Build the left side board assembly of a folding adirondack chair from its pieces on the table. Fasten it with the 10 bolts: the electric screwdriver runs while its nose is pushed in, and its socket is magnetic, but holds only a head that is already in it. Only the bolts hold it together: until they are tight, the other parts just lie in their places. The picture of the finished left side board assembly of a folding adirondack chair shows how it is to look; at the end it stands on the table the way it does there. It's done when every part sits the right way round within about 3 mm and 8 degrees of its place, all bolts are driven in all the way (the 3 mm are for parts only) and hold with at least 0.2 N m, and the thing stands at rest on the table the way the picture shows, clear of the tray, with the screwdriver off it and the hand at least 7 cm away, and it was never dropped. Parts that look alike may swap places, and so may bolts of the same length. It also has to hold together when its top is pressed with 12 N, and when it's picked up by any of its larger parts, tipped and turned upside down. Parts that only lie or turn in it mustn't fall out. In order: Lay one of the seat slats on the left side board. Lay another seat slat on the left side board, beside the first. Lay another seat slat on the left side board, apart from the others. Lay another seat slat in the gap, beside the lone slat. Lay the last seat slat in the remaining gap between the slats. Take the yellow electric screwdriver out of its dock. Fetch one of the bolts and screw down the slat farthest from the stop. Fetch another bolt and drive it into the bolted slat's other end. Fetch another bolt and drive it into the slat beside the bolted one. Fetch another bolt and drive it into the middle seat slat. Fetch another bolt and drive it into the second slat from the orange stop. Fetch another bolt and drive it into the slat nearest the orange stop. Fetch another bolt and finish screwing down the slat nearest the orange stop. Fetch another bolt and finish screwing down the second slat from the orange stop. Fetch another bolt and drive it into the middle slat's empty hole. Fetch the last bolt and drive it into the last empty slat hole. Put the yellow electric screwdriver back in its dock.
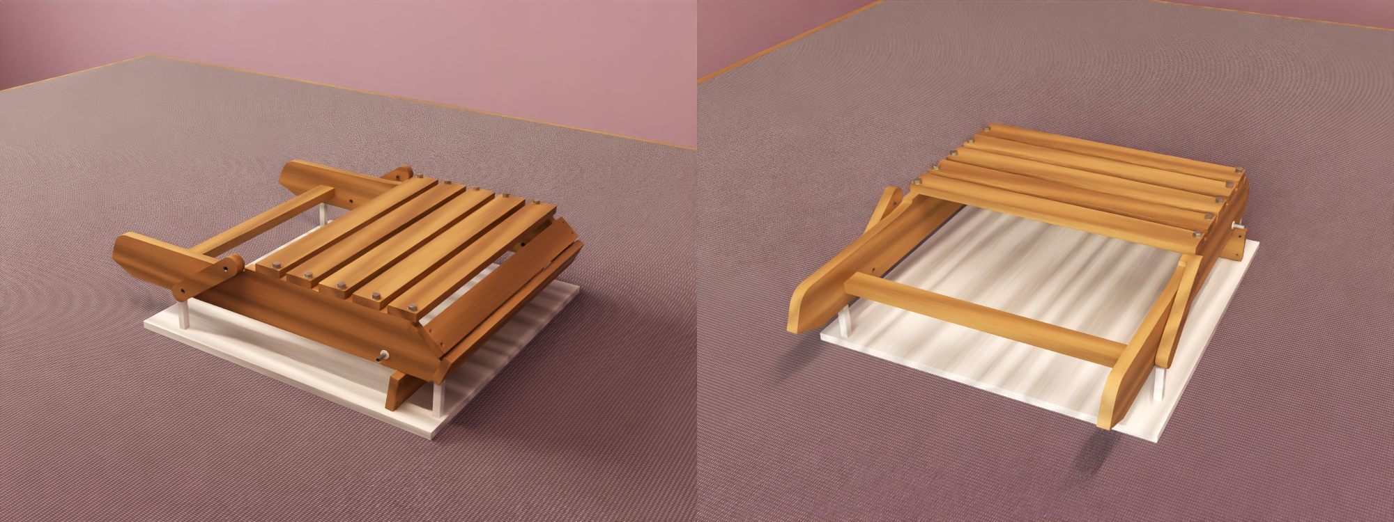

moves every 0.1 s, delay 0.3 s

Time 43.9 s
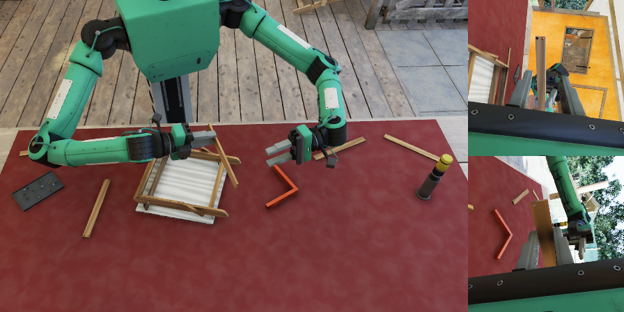C550 R489718448589527536529404500021e358737455 L529715426408513462484402506043e587725537

R481528515496508534500 L529526532490510470500
R480526515496509533500 L529526533491512471500
R480524516495510533500 L529525533492514471500
R480523515493511532500 L529526533493515471500
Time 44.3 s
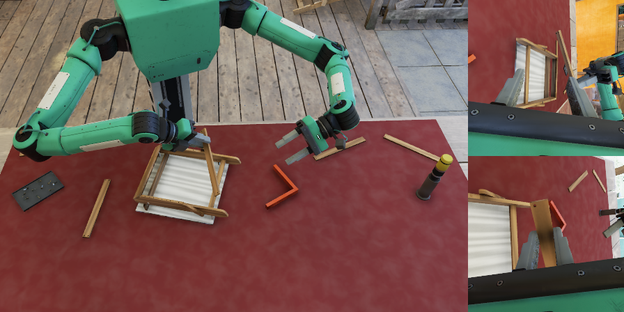C550 R482731454567569527572431498021e355721449 L542727439418546466446420525060e595718548

R481523513492511530500 L529526533495517472500
R483524512492510527500 L528525532497518473500
R486525511493508521500 L529525531498519473500
R490525508495506515500 L530524531499521474500e505489512
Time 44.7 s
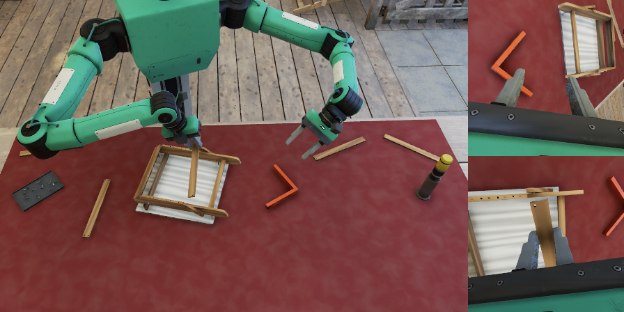C550 R473742460529595512595472488021e365710443 L555739453438574475425454547060e600712558

R494524505497503508500 L530523531501522475500
R497522503499501503500 L530523531503521476500
R498516502500500501500 L527524530504520478500
R498510501 L523524526504518481500
